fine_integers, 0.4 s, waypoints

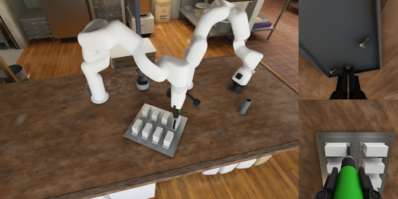R 449 103 958, 3 5 -100, 79 -61 -1, 34. L 205 662 791, 9 -31 -95, 96 28 0, 2. Camera 989 -172 1624, -68 16 -71, 22 98 0
44851,10285,95812,-27920,-13685,-800,3375,20476,66197,79119,17190,22907,-2867,199

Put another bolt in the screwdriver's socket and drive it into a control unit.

44789,10503,95612,-27966,-13713,-822,1,20487,66189,79024,17183,22913,-2888,0
